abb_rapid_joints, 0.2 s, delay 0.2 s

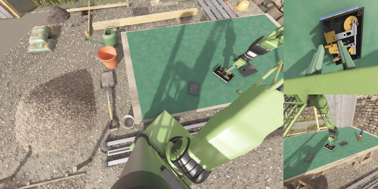R joints -5 48 100 2 40 -84, 852 73 25, -13 1 -99, -99 5 13, 37. Torso joints 578. Base. Camera -21 235 713, 25 26 -93, 72 -69 0
MoveAbsJ [-4.9,47.6,100.0,2.2,39.8,-84.2], vmax, fine, tool0;
g_MoveTo 37.5;
Set_torso [577.7];
Set_base [0.0,0.0,0.0];

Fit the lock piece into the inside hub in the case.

MoveAbsJ [-1.7,46.6,96.5,0.2,42.8,-80.0], vmax, fine, tool0;
g_MoveTo 45.8;
